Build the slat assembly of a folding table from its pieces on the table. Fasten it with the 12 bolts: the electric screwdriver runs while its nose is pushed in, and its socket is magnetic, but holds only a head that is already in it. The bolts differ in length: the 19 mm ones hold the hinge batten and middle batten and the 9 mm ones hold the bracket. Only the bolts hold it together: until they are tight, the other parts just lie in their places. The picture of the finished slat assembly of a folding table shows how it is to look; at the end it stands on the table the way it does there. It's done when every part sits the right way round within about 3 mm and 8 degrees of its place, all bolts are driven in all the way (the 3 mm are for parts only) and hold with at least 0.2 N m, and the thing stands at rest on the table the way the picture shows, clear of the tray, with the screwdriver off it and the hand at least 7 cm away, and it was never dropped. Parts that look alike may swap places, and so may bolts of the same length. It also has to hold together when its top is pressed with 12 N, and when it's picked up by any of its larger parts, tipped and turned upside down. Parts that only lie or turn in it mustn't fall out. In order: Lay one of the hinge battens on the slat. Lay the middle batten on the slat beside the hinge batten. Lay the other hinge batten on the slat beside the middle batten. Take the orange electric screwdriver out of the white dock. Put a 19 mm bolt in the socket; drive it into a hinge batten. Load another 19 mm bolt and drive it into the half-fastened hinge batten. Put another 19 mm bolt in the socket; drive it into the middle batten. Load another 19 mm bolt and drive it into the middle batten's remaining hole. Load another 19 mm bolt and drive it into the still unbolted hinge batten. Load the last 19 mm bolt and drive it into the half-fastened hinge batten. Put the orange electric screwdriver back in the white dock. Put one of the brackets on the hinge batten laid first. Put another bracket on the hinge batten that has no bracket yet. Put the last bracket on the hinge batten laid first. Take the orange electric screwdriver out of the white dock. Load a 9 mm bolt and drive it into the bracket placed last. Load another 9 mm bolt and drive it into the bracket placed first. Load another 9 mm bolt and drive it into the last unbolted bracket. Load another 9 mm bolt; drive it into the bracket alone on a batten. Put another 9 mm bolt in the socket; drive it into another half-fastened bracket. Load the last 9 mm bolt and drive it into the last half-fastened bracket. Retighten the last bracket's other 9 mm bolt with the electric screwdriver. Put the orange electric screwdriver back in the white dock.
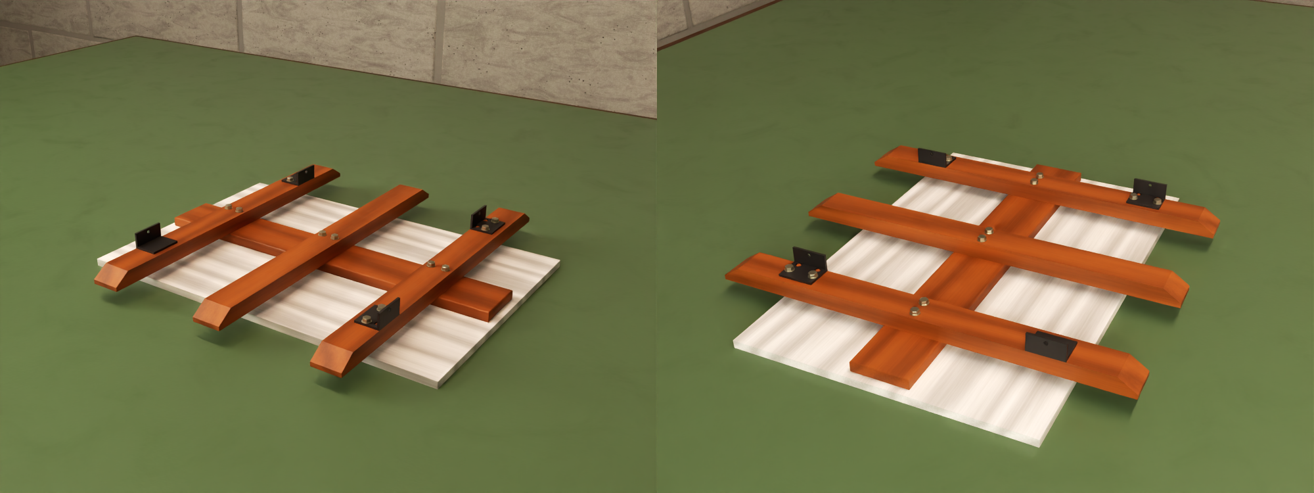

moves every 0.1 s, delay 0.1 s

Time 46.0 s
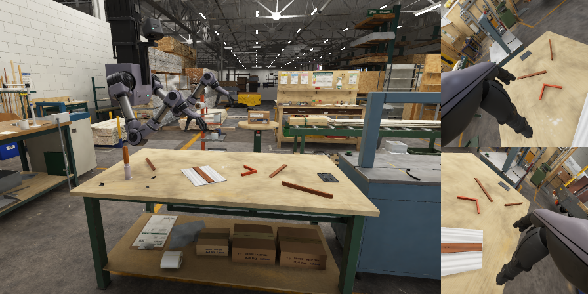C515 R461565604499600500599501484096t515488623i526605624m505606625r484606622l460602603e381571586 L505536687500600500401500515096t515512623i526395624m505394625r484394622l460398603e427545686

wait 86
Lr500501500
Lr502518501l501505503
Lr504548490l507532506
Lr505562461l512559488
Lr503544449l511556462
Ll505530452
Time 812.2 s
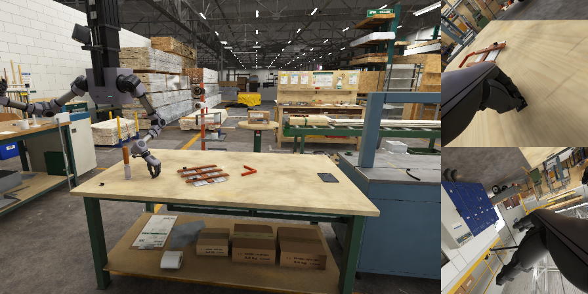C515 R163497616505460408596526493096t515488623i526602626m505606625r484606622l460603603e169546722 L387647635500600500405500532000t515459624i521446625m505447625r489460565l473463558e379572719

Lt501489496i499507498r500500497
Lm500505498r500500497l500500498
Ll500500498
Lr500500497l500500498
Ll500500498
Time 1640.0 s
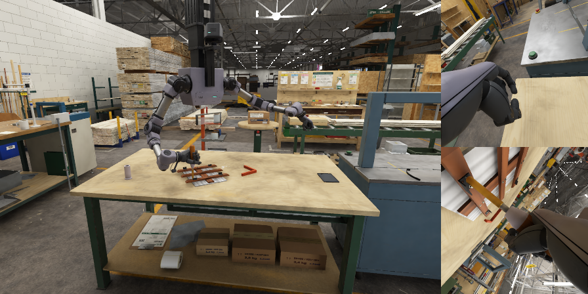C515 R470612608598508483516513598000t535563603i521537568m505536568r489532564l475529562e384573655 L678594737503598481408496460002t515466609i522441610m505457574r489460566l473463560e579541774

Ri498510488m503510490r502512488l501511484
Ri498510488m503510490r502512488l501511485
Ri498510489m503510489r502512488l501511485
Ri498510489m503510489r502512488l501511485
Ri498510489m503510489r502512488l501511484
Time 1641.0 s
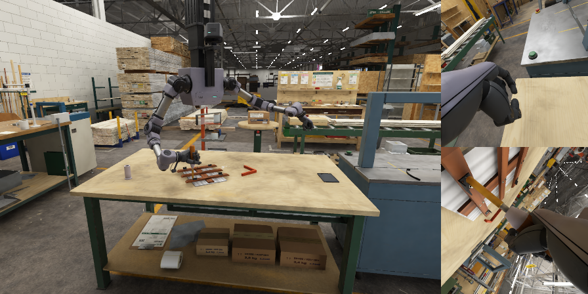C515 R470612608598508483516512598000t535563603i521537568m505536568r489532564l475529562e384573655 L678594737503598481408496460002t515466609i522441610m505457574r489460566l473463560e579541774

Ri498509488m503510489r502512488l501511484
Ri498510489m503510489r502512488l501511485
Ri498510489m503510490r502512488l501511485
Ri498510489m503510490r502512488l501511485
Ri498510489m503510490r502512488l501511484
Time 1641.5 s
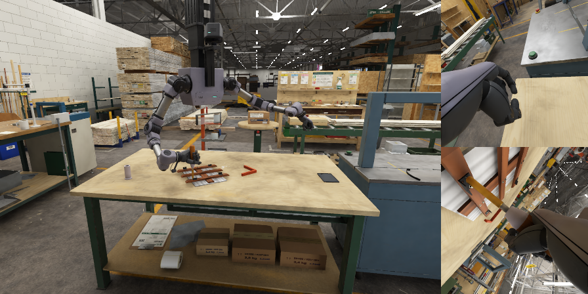C515 R470612608598508483516512598000t535563603i521537568m505536568r489532564l475529562e384573655 L678594737503598481408496460002t515466609i522441610m505457574r489460566l473463560e579541774

Ri498510489m503510490r502512488l501511484
Ri498510489m503510490r502512488l501511485
R499501501i498510489m503510489r502512488l501511485
R499503501i498510489m503510489r502512488l501511485
R499504501i498509489m503510489r502512488l501511484
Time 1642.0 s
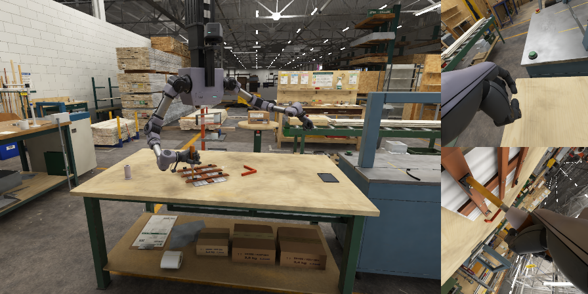C515 R470612608598508483516513598000t535563603i521537568m505536568r489532564l475529562e384573655 L678594737503598481408496460002t515466609i522441610m505457574r489460566l473463560e579541774

R499505501i498509488m503510490r502512488l501511484
Ri498510488m503510490r502512488l501511485
Ri498510488m503510490r502512488l501511485
Ri498510489m503510489r502512488l501511485
R498503501i498510489m503510489r502512488l501511485
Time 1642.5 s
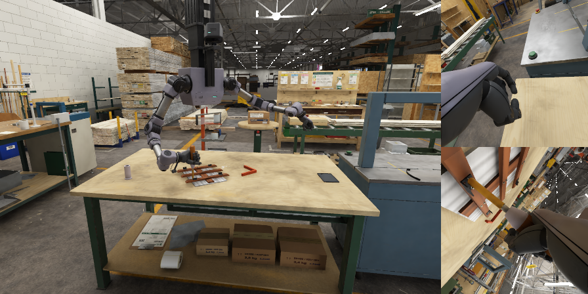C515 R470613608598509483515513598000t535563603i521537568m505536568r489532564l475529562e384573655 L678594737503598481408496460002t515466609i522441610m505457574r489460566l473463560e579541774

R498504501i498510489m503510489r502512488l501511485
Ri498509488m503510489r502512488l501511484
Ri498509488m503510490r502512488l501511484
Ri498509488m503510490r502512488l501511485
R498504502i498510489m503510490r502512488l501511485
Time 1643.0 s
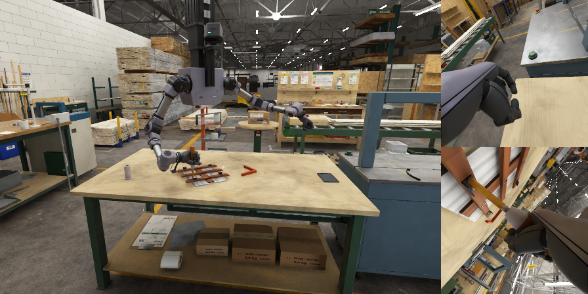C515 R470613608598509483515513598000t535563603i521537568m505536568r489532564l475529562e384573655 L678594737503598481408496460002t515466609i522441610m505457574r489460566l473463560e579541774

Ri498510489m503510489r502512488l501511485
Ri498510489m503510489r502512488l501511485
R498503501i498510489m503510489r502512488l501511484
Ri498509488m503510489r502512488l501511484
R498504501i498509488m503510490r502512488l501511485
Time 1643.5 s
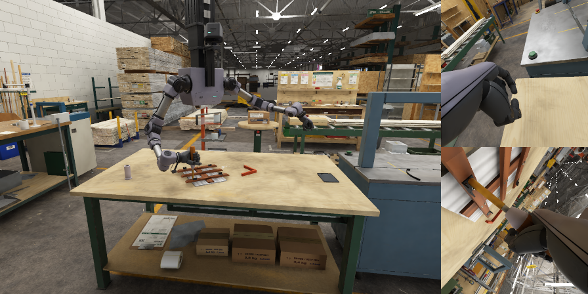C515 R470613608598509483515513598000t535563603i521537568m505536568r489532564l475529562e385574655 L678594737503598481408496460002t515466609i522441610m505457574r489460566l473463560e579541774

Ri498510488m503510490r502512488l501511485
Ri498510489m503510490r502512488l501511485
Ri498510489m503510489r502512488l501511485
Ri498510489m503510489r502512488l501511485
R498504502i498509488m503510489r502512488l501511484
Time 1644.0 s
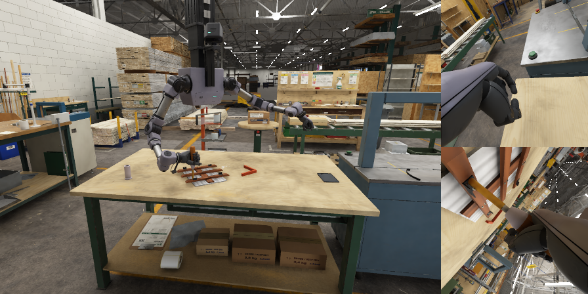C515 R470614608598509483515512598000t535563603i521537568m505536568r489532564l475529562e385574655 L678594737503598481408496460002t515466609i522441610m505457574r489460566l473463560e579541774

Ri498509488m503510489r502512488l501511484
Ri498510488m503510489r502512488l501511485
Ri498510489m503510490r502512488l501511485
Ri498510489m503510490r502512488l501511485
R498504501i498510489m503510490r502512488l501511485
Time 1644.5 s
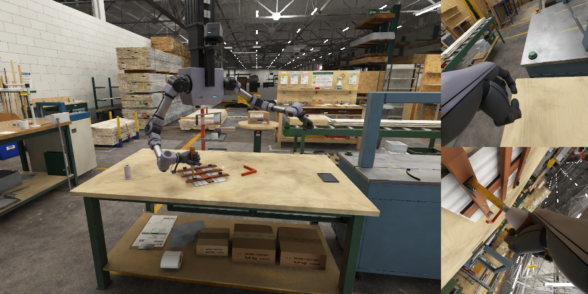C515 R471614608598509483515513598000t535563603i521537568m505536568r489532564l475529562e385574655 L678594737503598481408496460002t515466609i522441610m505457574r489460566l473463560e579541774

Ri498510489m503510489r502512488l501511484
Ri498509488m503510489r502512488l501511484
Ri498509488m503510489r502512488l501511485
Ri498509488m503510489r502511488l501511484
R498504502i498510489m503510489r502511488l501511485
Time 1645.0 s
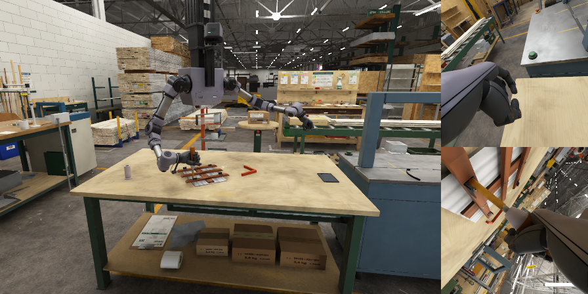C515 R470614608598509484515512598000t535563603i521537568m505536568r489532564l475529562e385574654 L678594737503598481408496460002t515466609i522441610m505457574r489460566l473463560e579541774

Ri498510489m503510490r502511488l501511485
Ri498510489m503510490r502511488l501511485
Ri498509488m503510489r502511488l501511484
Ri498509488m503510489r502511488l501511484
Ri498509488m503510489r502511488l501511484
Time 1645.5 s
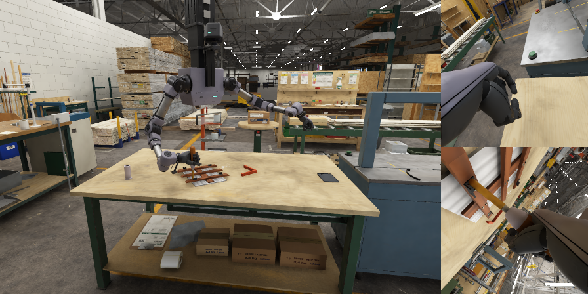C515 R471614608598509483515513598000t535563603i521537568m505536568r489532564l475529562e385574655 L678594737503598481408496460002t515466609i522441610m505457574r489460566l473463560e579541774

Ri498510489m503510489r502512488l501511485
Ri498510489m503510489r502512488l501511485
Ri498510489m503510489r502512488l501511485
Ri498509488m503510489r502512488l501511484
Ri498509488m503510489r502512488l501511484
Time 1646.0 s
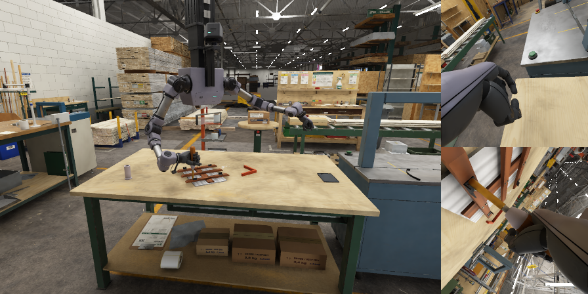C515 R471614608598509483515513598000t535563603i521537568m505536568r489532564l475529562e385574655 L678594737503598481408496460002t515466609i522441610m505457574r489460566l473463560e579541774

Ri498509488m503510490r502512488l501511485
Ri498510489m503510490r502512488l501511485
Ri498510489m503510490r502512488l501511485
Ri498510489m503510489r502512488l501511484
Ri498509488m503510489r502511488l501511484
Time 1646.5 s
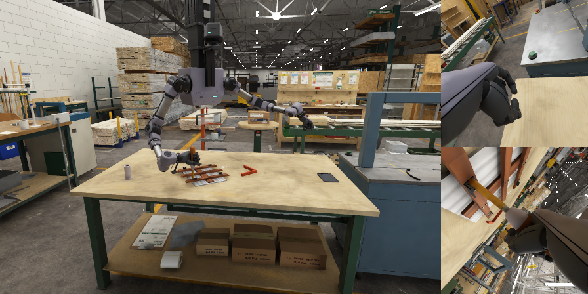C515 R470614608598509483515513598000t535563603i521537568m505536568r489532564l475529562e385574655 L678594737503598481408496460002t515466609i522441610m505457574r489460566l473463560e579541774

Ri498509488m503510489r502511488l501511485
Ri498509488m503510489r502512488l501511485
Ri498510489m503510489r502512488l501511485
Ri498510489m503510489r502512488l501511485
Ri498510489m503510490r502512488l501511484
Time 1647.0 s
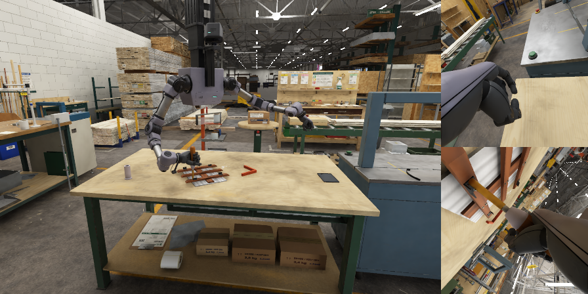C515 R470614608598509483515513598000t535563603i521537568m505536568r489532564l475529562e385574655 L678594737503598481408496460002t515466609i522441610m505457574r489460566l473463560e579541774

Ri498509488m503510490r502512488l501511484
Ri498509488m503510489r502512488l501511485
Ri498509488m503510489r502512488l501511485
Ri498510489m503510489r502512488l501511485
Ri498510489m503510489r502512488l501511484
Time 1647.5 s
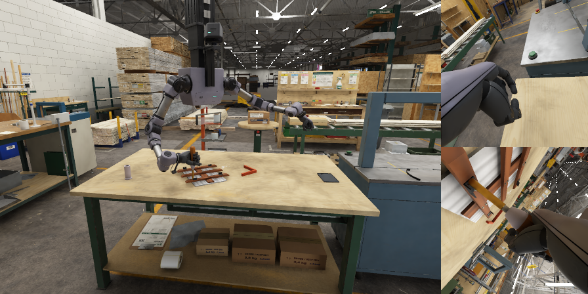C515 R471614608598509483515513598000t535563603i521537568m505536568r489532564l475529562e385574655 L678594737503598481408496460002t515466609i522441610m505457574r489460566l473463560e579541774

Ri498510489m503510489r502512488l501511484
Ri498509488m503510489r502512488l501511485
Ri498509488m503510490r502512488l501511485
Ri498510488m503510490r502512488l501511485
Ri498510489m503510489r502512488l501511484
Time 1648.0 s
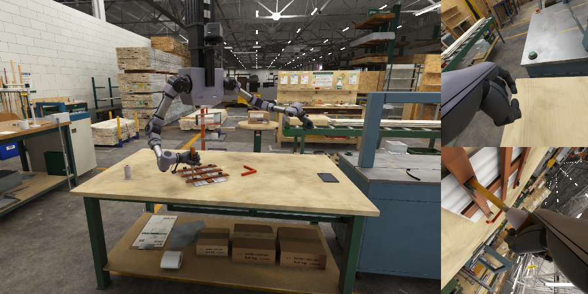C515 R470614608598509483515513598000t535563603i521537568m505536568r489532564l475529562e385574655 L678594737503598481408496460002t515466609i522441610m505457574r489460566l473463560e579541774

Ri498510489m503510489r502512488l501511484
Ri498510489m503510489r502512488l501511485
R498503503499500500500i498509488m503510489r502512488l501511485
R498500506497500500500i498509488m503510489r502512488l501511485
R497497510493500499500i498509488m503510489r502511488l501511484
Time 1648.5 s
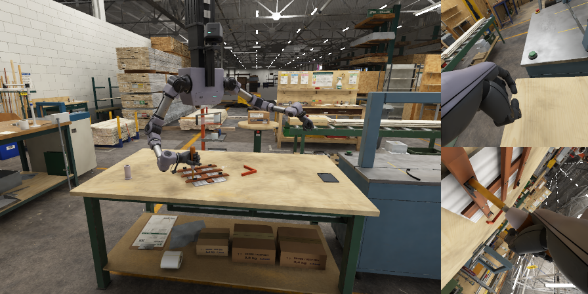C515 R471614609598509484515514598000t535563603i521537568m505536568r489532564l475529562e385574655 L678594737503598481408496460002t515466609i522441610m505457574r489460566l473463560e579541774

R497497516488500499500i498510489m503510490r502512488l501511484
R497499521483501499500i498510489m503510490r502512488l501511485
R498501523481501499500i498510489m503510490r502512488l501511485
R499503523480500500500i498510489m503510489r502512488l501511484
R499504522481500500500i498509488m503510489r502511488l501511484
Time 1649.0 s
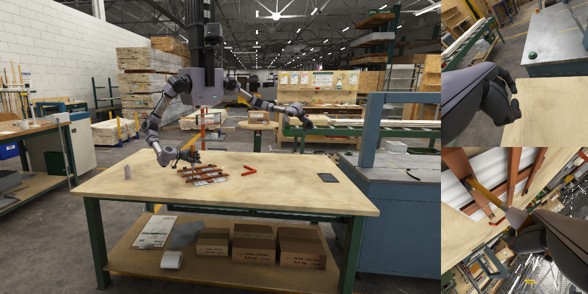C515 R470613617598502482516539591000t535563603i521537568m505536568r489532564l475529562e378570662 L678594737503598481408496460002t515466609i522441610m505457574r489460566l473463560e579541774

R499504520483500500500i498509489m503510489r502512488l501511484
R499504514487500500500i498510489m503510490r502512488l501511485
R499503509492500500500i498510489m503510490r502512488l501511485
R499500504496500500500i498510489m503510490r502512488l501511485
R499497503i498509489m503510489r502511488l501511484
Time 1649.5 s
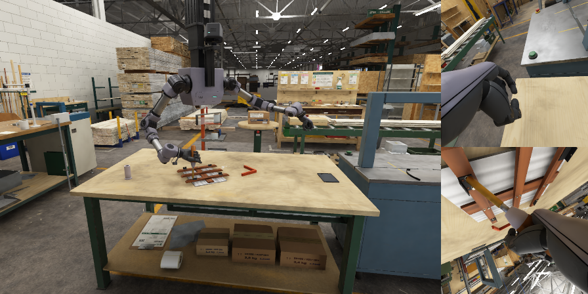C515 R470615625598497482516559579000t535563603i521537568m505536568r489532564l475529562e374567671 L678594737503598481408496460002t515466609i522441610m505457574r489460566l473463560e579541775

R498494504i498509489m503510489r502511488l501511484
R499492501504500501500i498509489m503510489r502512488l501511484
R503492491512500501500i498510489m503510490r502512488l501511485
R507493480519500501500i498510489m503510490r502512488l501511485
R510494474524500501500i498509489m503510490r502512488l501511484
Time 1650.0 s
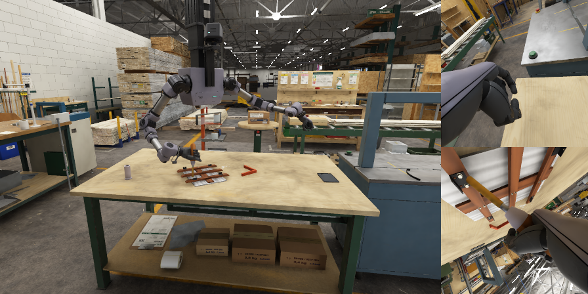C515 R470612624598499482516551585000t535563603i521537568m505536568r489532564l475529562e373566670 L678594737503598482408496460002t515466609i522441610m505457574r489460566l473463560e579541774

R510496474525500501500i498509488m503510489r502511488l501511484
R509499477523500502500i498509488m503510489r502512488l501511484
R508500479519500502500i498510489m503510489r502512488l501511485
R505501486512500501500i498510489m503510490r502512488l501511485
R502501492507500501500i498510489m503510490r502512488l501511485
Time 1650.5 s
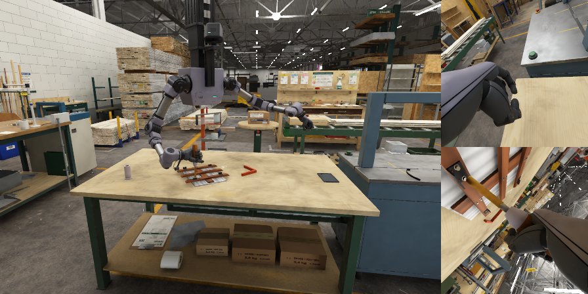C515 R474611612598508483515516598000t535563603i521537568m505536568r489532564l475529562e384573658 L678594737503598482408496460002t515466609i522441610m505457574r489460566l473463560e579541774

Ri498510489m503510490r502512488l501511484
R500500499i498510489m503510490r502512488l501511484
Ri498510489m503510489r502512488l501511484
Ri498509489m503510489r502512488l501511485
Ri498509489m503510489r502512488l501511485
Ri498510489m503510490r502512488l501511485
Ri498510489m503510490r502512488l501511484
Ri498510489m503510490r502512488l501511484
Ri498509489m503510489r502512488l501511484
Ri498509489m503510489r502512488l501511485
Ri498509489m503510489r502512488l501511485
Ri498510489m503510490r502512488l501511484
Ri498510489m503510490r502512488l501511484
Ri498509489m503510490r502512488l501511484
Ri498509489m503510490r502512488l501511485
Ri498509489m503510489r502512488l501511485
Ri498510488m503510489r502512488l501511485
Ri498510488m503510489r502512488l501511484
Ri498510489m503510490r502512488l501511484
Ri498510489m503510490r502512488l501511484
Ri498510489m503510490r502512488l501511485
Ri498510489m503510490r502512488l501511485
Ri498509489m503510489r502512488l501511484
Ri498509489m503510489r502511488l501511484
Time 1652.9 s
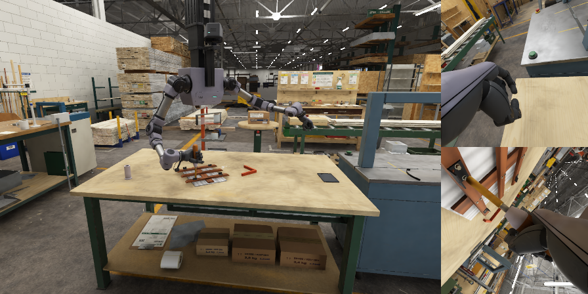C515 R474611611598509484515512598000t535563603i521537568m505536568r489532564l475529562e386575656 L678594737503598481408496460002t515466609i522441610m505457574r489460566l473463560e579541774

Ri498509489m503510489r502512488l501511484
Ri498510489m503510490r502512488l501511485
Ri498510489m503510490r502512488l501511485
Ri498509489m503510490r502512488l501511485
Ri498509489m503510489r502512488l501511484
Ri498509488m503510489r502512488l501511484
Ri498510488m503510489r502512488l501511484
Ri498510489m503510490r502512488l501511485
Ri498510489m503510490r502512488l501511485
Ri498510489m503510490r502512488l501511485
Ri498510489m503510490r502512488l501511484
Ri498510489m503510489r502512488l501511484
Ri498509489m503510489r502512488l501511484
Ri498509489m503510489r502512488l501511485
Ri498510489m503510490r502512488l501511485
Ri498510489m503510490r502512488l501511485
Ri498510489m503510490r502512488l501511484
R501500499i498509489m503510490r502511488l501511484
R501501498i498509489m503510489r502512488l501511484
R501501498i498509489m503510489r502512488l501511485
Ri498510489m503510489r502512488l501511485
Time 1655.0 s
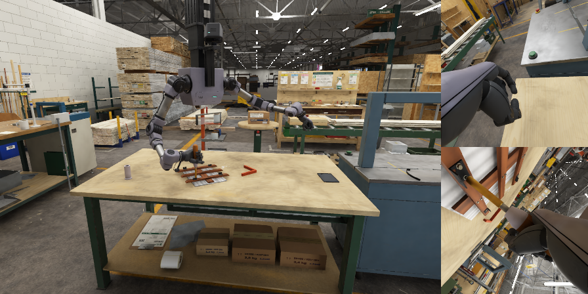C515 R475612610598509483515512598000t535563603i521537568m505536568r489532564l475529562e386575656 L678594737503598482408496460002t515466609i522441610m505457574r489460566l473463560e579541774

Ri498510489m503510490r502512488l501511485
Ri498509489m503510490r502512488l501511484
R500499499i498509489m503510490r502511488l501511484
Ri498509488m503510489r502512488l501511484
R500501499i498510488m503510489r502512488l501511485
R500503500i498510489m503510490r502512488l501511485
R500505500i498510489m503510490r502512488l501511485
R500505500i498510489m503510490r502512488l501511484
